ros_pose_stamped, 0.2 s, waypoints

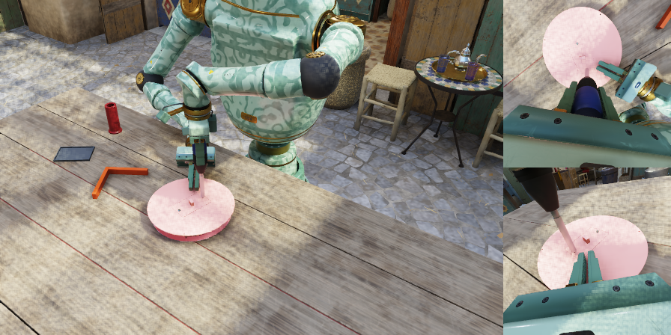R 426 1 51, 76 53 -37, 57 -82 0, 6. L 440 45 181, 1 0 -100, -73 -69 0, 37. Base. Camera 1137 678 836, -67 -45 -60, -57 82 1
right_pose: {position: {x: 0.4257, y: 0.0012, z: 0.0509}, orientation: {x: -0.789, y: -0.249, z: -0.536, w: 0.170}}
right_gripper: {position: 0.0057}
left_pose: {position: {x: 0.4396, y: 0.0447, z: 0.1807}, orientation: {x: 0.918, y: -0.396, z: 0.005, w: 0.000}}
left_gripper: {position: 0.0366}
base: {forward: 0.0000, left: 0.0000, turn_left: 0.000}

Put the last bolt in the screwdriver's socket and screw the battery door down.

right_pose: {position: {x: 0.4262, y: 0.0013, z: 0.0504}, orientation: {x: -0.788, y: -0.247, z: -0.538, w: 0.170}}
right_gripper: {position: 0.0078}
left_pose: {position: {x: 0.4397, y: 0.0447, z: 0.1774}, orientation: {x: 0.921, y: -0.390, z: 0.006, w: 0.001}}
left_gripper: {position: 0.0000}
base: {forward: 0.0002, left: 0.0003, turn_left: 0.000}
